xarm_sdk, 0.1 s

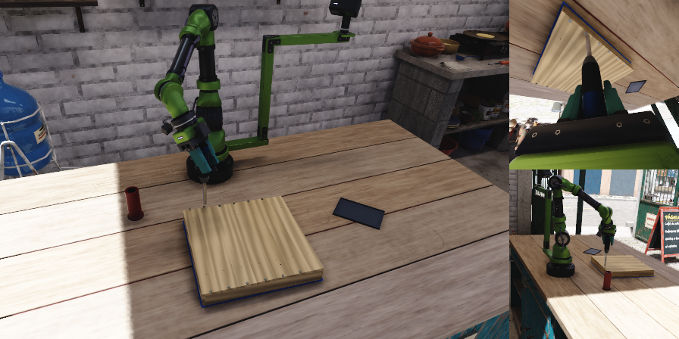R 261 -79 204, 36 36 -86, -71 71 0, 36. Camera 1088 -319 751, -76 35 -55, 39 92 5
arm.set_servo_cartesian([261.1, -79.4, 203.7, 179.8, 30.8, -135.2])
arm.set_gripper_position(323)

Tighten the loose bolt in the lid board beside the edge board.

arm.set_servo_cartesian([261.0, -82.5, 199.1, 179.9, 30.6, -135.2])
arm.set_gripper_position(0)
